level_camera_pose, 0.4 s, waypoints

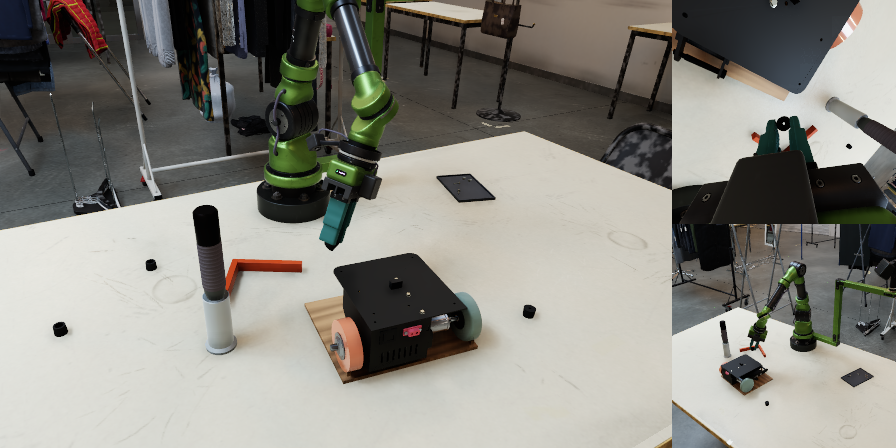R 2 429 736, -28 93 -25, -41 -35 -84, 17. Camera 557, 1 49 87, 100 -2 0
R501607434472593475459465416017

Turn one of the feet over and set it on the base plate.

R502603428495595468428475435000
